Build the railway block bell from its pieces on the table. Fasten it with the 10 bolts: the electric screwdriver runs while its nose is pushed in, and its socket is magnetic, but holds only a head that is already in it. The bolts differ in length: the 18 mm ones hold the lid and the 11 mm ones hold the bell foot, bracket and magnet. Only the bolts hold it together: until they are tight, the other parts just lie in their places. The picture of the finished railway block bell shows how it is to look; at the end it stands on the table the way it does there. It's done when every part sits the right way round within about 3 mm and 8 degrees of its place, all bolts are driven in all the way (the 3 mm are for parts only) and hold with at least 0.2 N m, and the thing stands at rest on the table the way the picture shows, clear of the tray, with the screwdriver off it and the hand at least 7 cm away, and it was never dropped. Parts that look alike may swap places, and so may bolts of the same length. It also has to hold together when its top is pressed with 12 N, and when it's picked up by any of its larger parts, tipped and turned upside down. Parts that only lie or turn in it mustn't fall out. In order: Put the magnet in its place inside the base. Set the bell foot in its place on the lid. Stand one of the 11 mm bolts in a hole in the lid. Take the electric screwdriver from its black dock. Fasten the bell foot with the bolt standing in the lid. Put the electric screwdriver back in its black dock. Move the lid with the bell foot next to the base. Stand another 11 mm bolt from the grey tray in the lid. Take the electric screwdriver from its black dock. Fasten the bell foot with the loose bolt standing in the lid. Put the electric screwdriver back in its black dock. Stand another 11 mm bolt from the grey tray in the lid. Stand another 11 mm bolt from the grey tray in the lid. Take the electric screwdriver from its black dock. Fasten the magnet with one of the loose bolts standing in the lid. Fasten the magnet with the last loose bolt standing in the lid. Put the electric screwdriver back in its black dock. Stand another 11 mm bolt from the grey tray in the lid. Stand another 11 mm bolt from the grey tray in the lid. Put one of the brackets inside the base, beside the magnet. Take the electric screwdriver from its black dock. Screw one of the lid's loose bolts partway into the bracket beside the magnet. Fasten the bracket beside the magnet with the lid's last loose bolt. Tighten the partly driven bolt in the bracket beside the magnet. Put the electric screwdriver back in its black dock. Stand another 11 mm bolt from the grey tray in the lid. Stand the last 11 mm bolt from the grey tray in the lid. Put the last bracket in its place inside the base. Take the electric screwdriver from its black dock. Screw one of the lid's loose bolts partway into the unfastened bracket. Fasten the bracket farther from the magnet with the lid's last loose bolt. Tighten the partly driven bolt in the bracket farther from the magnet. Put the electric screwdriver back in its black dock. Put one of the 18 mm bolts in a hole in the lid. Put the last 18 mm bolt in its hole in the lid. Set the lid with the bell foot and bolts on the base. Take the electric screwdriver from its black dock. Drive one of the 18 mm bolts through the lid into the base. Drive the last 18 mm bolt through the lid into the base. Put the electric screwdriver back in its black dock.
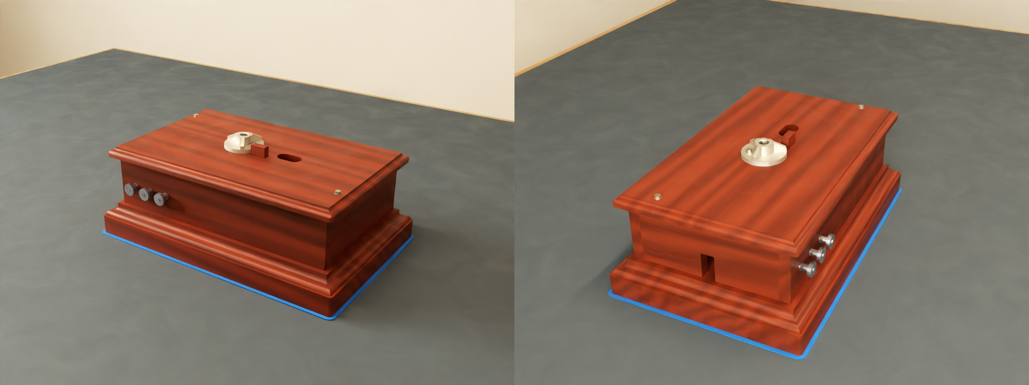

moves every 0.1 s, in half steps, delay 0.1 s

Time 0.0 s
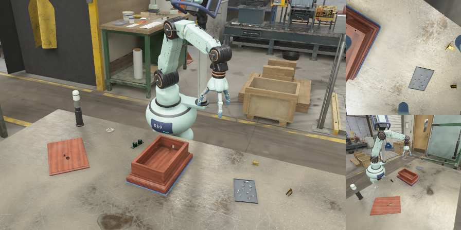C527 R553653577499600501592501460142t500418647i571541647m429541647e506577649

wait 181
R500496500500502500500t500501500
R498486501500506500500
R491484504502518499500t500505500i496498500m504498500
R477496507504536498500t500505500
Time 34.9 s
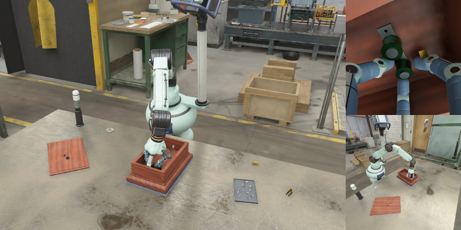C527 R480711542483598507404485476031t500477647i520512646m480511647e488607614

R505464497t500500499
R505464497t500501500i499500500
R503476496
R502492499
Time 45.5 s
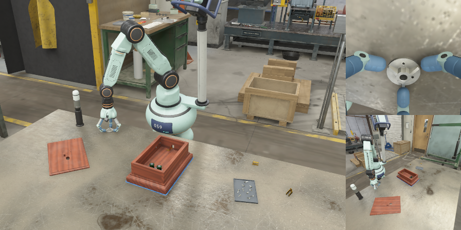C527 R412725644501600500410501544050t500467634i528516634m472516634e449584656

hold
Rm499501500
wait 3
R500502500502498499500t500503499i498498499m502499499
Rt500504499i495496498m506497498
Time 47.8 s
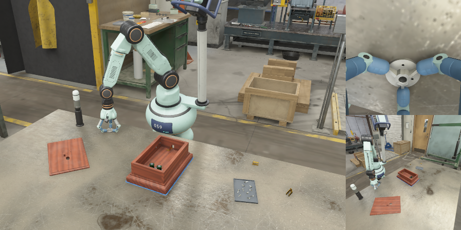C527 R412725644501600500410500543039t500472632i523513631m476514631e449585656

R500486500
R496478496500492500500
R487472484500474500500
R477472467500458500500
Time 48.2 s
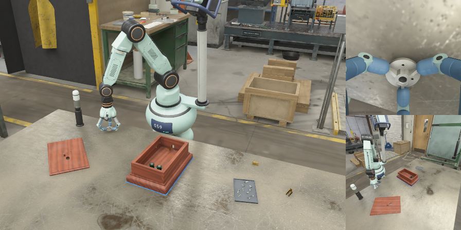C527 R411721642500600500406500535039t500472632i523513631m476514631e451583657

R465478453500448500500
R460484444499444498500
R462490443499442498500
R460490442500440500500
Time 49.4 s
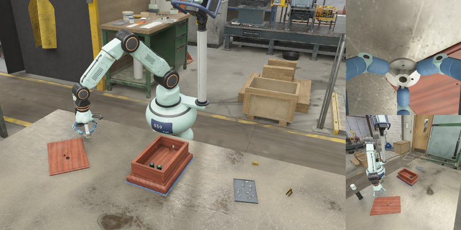C527 R386712608501600501448501414039t500472632i523513631m476514631e442596646

R461490448500438500500
R460490446498438501500
R460488446498442501500
R462490447501446502500
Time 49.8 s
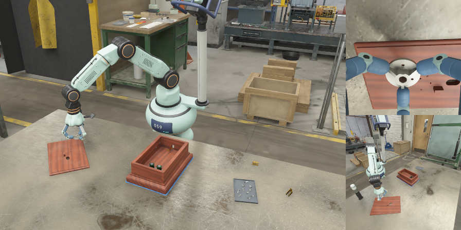C527 R377710596501600501492501400039t500472632i523513631m476513631e437604641

R463494449501448502500
R468498454498454501500
R473502464498462501500
R480506474498472501500
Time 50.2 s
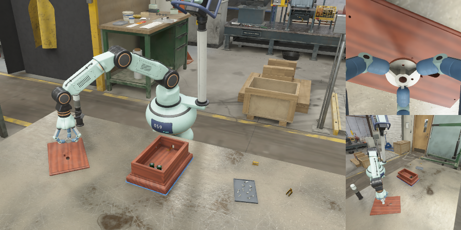C527 R370709586500600501528501404039t500472632i523513631m476513631e433614636

R487510484498480501500
R495508494500488500500
R499504498m515492491
hold
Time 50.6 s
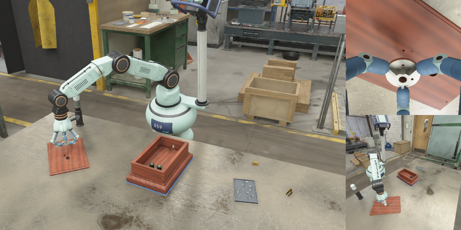C527 R368711584500600501537501407039t500472632i523513631m476513631e431618635

R500500500498500501500
hold
hold
hold
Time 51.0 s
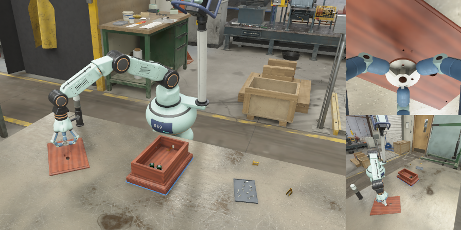C527 R368711584500600500537500407039t500472632i523513631m476514631e432618635

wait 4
R500504500
R499522498502500499500
R497536495
R497538495503498501500
R498534496
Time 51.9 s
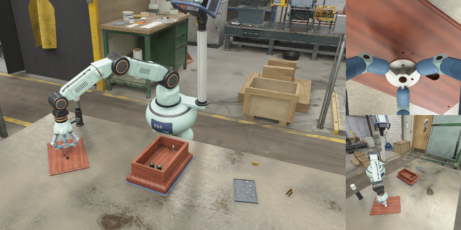C527 R368716583501600501537501407039t500472632i523513631m476514631e430622634

R499530498
R499520498
R501516497
Rm514492493
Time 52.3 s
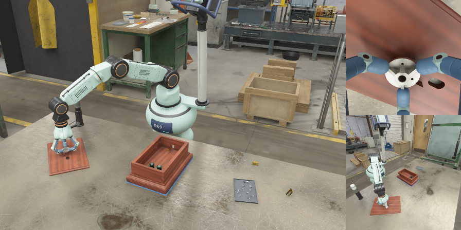C527 R368720582500600501538501408039t500471632i524512631m477513629e430625633

R502514499
Rm513493495
R500514500
R500516500
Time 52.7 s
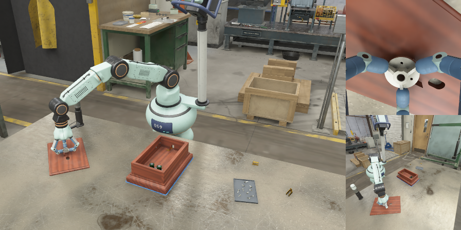C527 R368721582500600501538501408039t500470633i525511631m477512628e429625633

hold
hold
Ri486493492
hold
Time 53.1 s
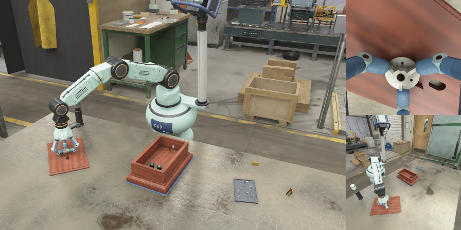C527 R367721582500600502538502408038t500471632i524512630m478512629e429625633

hold
hold
hold
R502508499
R502506499
R502504499
R502502499
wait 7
R502502499507500496500
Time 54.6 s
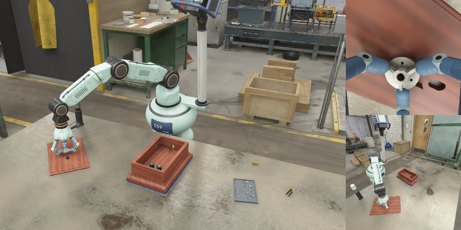C527 R368721582500600502538502408038t500471632i523512631m478512629e429625633

R502504495520496495500
R501504493524496495500
R502504495520496495500
R502506499512498496500i486494492m510495497
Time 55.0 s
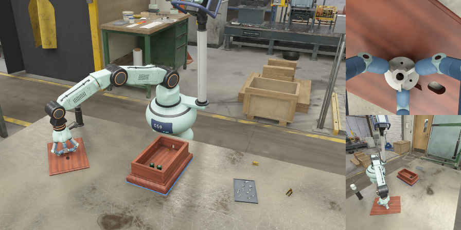C527 R368721582504599516541513410036t500471633i523511630m480511627e428638629

R502508499
R502510499
Rm509496499
R500510500
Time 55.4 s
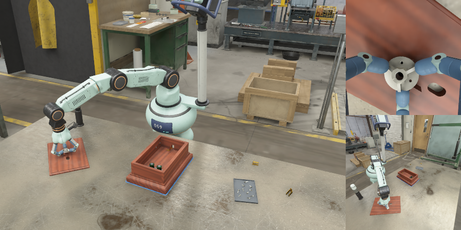C527 R368721582504598517541514410036t500471633i523511630m480510626e428640628

Rt500513492
Rm508497500
hold
Ri486494492
Rm508497501
Rt500513491
Rt500512492m510495498
R502506499
R502504499t500512493
R500502500
R500500500
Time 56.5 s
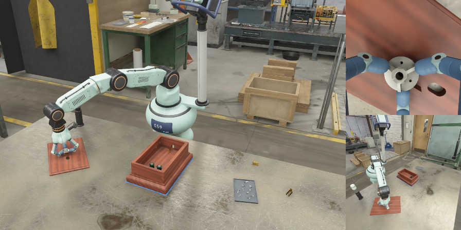C527 R368721582504598517541514410036t500471633i523511630m480511627e428640628

hold
hold
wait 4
R502502499502500499500
R502506499512500496500
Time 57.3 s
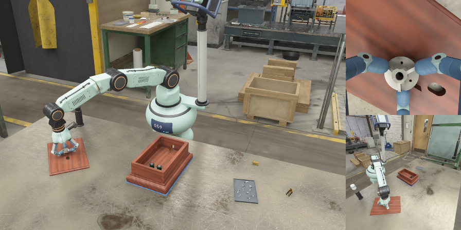C527 R368721582504598518541514410036t500471633i523511630m480511627e428640628

R504510503520502495500
R503506501514502497500
R503504501504500500500
R501504502t500513492m509496498
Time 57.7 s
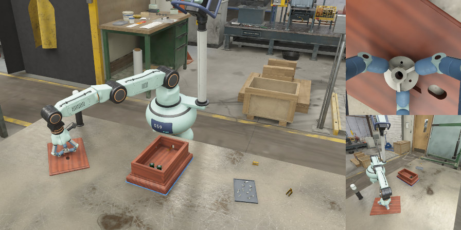C527 R368721582506596526541521411036t500470633i523511630m480510626e426658627

hold
hold
Re500518500
Re500518500
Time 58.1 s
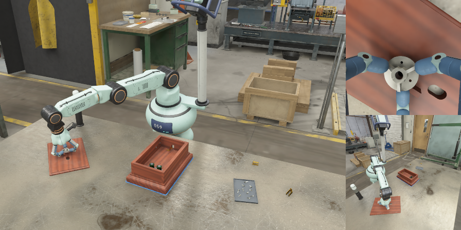C527 R368721582506596526541521411036t500471633i523511630m480511626e426658627

Re500514500
Re500514500
Rm509496499e500514500
Re500514500
Re500514500
Re500514500
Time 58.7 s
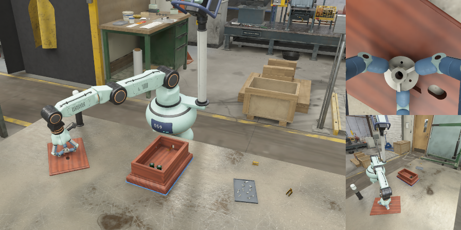C527 R368721582506596526541521411036t500471633i523511630m480511627e426658627

Re500514500
Re500514500
Re500514500
Re500514500
Re500514500
Re500514500
Re500514500
Re500514500
Re500514500
Re500514500
Re500514500
Re500514500
Re500514500
Re500514500
Ri486493492e500514500
Re500514500
Rt500513491e500514500
Re500514500
Re500514500
Re500514500
Re500514500
Rm508496499e500514500
Re500514500
Re500514500
Re500514500
Re500514500
Ri486493491e500514500
Re500514500
Re500514500
Re500514500
Re500514500
Re500514500
Re500514500
Re500514500
Rm508496500e500514500
Re500514500
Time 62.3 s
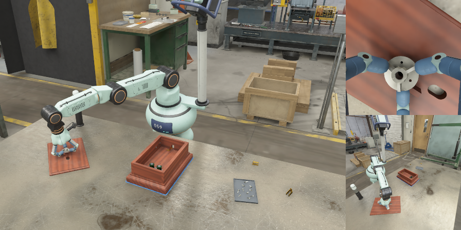C527 R368721582506596526541521411036t500471633i523511630m480511627e426658627

Re500514500
Re500514500
Re500514500
Re500514500
Re500514500
Re500514500
Re500514500
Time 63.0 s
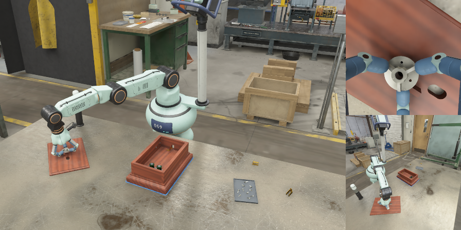C527 R368721582506596526541521411036t500470633i523511630m480511627e426658627

Re500514500
Re500514500
Re500514500
Re500514500
Re500514500
Re500514500
Re500514500
Re500514500
Re500514500
Re500514500
Re500514500
Re500514500
Re500514500
Re500514500
Re500514500
Re500514500
Re500514500
Re500514500
Re500514500
Re500514500
Re500514500
Re500514500
Re500514500
Re500514500
Re500514500
Re500514500
Re500514500
Rm508495499e500514500
Re500514500
Re500514500
Re500514500
Re500514500
Re500514500
Re500514500
Re500514500
R501504502
R501496506
R505490515i486493492
R511490530m510495497
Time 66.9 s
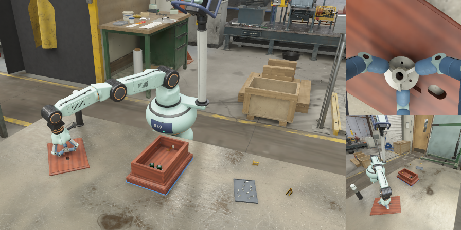C527 R369720584506596526541521411037t500471632i522512630m479512630e427648627

R515494539m511493494
R516496541i487491491m512492493
R516498537t500511493
R513504525
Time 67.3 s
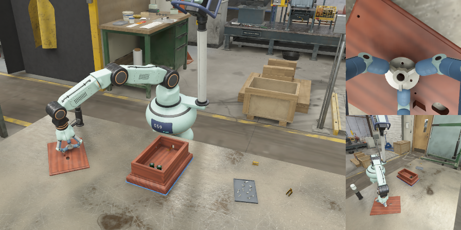C527 R372720592506596526541521411037t500471632i523512631m479513630e430630630

R507508514
hold
hold
R500500500m511492493
Rt500511494
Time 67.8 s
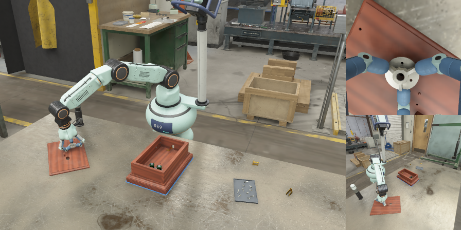C527 R373721594506596526541522411037t500471632i523512631m479512630e430628631

hold
Ri486493492
R500502500m511493494
R500504500
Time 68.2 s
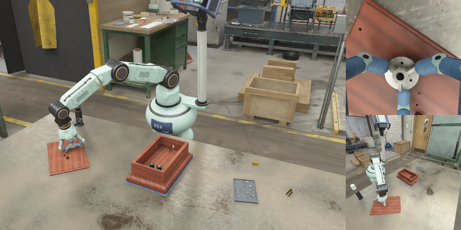C527 R373721594506596526541522411036t500471632i523512631m480512629e430628631

R500504500
R500504500
hold
hold
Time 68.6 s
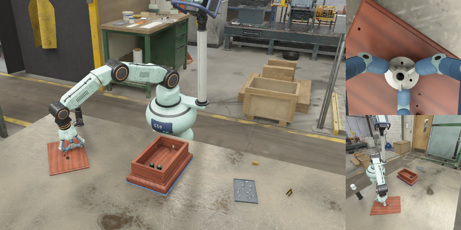C527 R373722594506596526541521411036t500471632i523512631m480512629e430628631

hold
R503502501502500499500
hold
Rt500508496i490495494m508495496
R500504500t500503499i497498499m503499499
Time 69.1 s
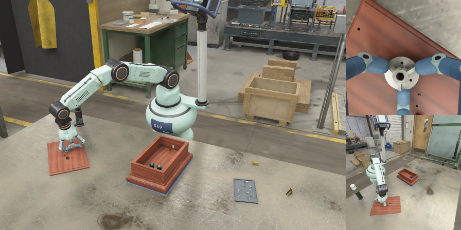C527 R373722594506596526541522411036t500471632i523512631m480512629e430628631

Rt500499502i501501500m499501500
Rt500498503i502502500m498501500
Rt500498503
Rt500498503
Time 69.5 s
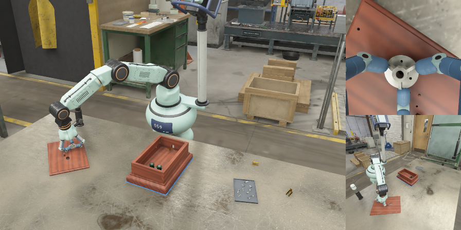C527 R373722594506596526541522411039t500469635i524513631m479512629e430628631

Rt500499501m498501501
R500502500t500498501m498502501
Ri503501502m495503503
R500500500t500497501m495504503
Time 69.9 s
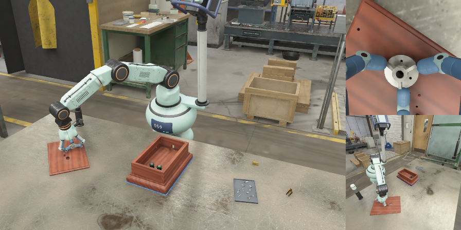C527 R373722594506596526541522411042t500467637i525513631m479512629e430628631

Rt500497503m494504503
R500500500t500501499i501501500
R500498500t500503498m495504503
Rt500502498
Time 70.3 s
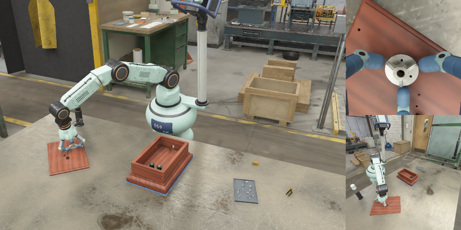C527 R373721594506596526541522411047t500465638i527514633m476514630e430628631

Rt500502499
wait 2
Rm498502501
R500498500m498501501
R500486500
R498476501496500502500i502501503m497501503
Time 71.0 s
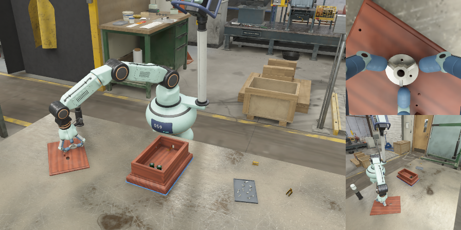C527 R373720594506596527541522411047t500468636i528515633m473516632e430627631

R497470504482500505500t500499500i503502504m497501504
R498470505471500505500t500500498i500501500m500500501
R498474505471500505500t500499498m501499499
R499482503479500504500i499500498
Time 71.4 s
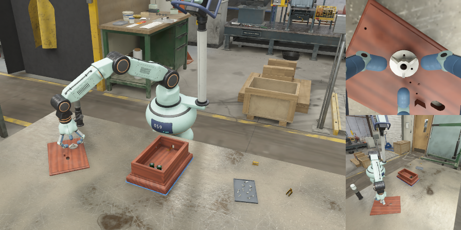C527 R373714594503599512540510409050t500468635i529516635m471517635e433614637

R498488501484500504500
R498490501488500504500m499500500
hold
hold
